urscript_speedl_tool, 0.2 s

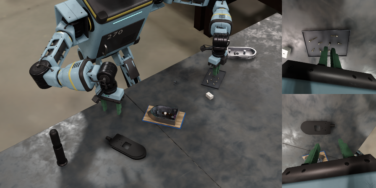R -175 1204 1173, 0 100 0, -93 0 37, 56. L 344 1362 1585, -1 100 0, 64 1 77, 10. Base. Camera 2164, -3 69 72, 100 4 0

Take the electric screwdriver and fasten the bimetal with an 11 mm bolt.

speedl(in_tool([0.153, 0.133, -0.077, 0.01, 0.00, 0.06]), a=5) # right
rq_move(126) # right
speedl(in_tool([0.000, 0.000, 0.000, 0.00, 0.00, 0.00]), a=5) # left
rq_move(232) # left
set_base([0.000, 0.000, 0.00])
